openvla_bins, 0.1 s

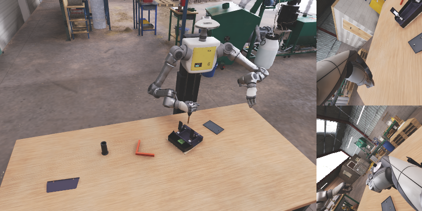R 303 -7 1539, 96 -14 23, 27 55 -79, 0, tips 22 62 116, 21 39 76, 6 38 75, -10 34 69. L 713 14 1587, 26 93 26, 45 -35 82, 0, tips 19 -46 122, 20 -56 123, 7 -48 70, -11 -45 63. Base. Camera 1892, 4 -81 -58

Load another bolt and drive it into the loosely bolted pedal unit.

128 128 128 128 128 128 0 128 128 128 128 128 128 128 128 128 128 128 128 142 120 133 136 116 132 1 128 128 128 128 128 128 128 128 128 128 128 128 128 128 128
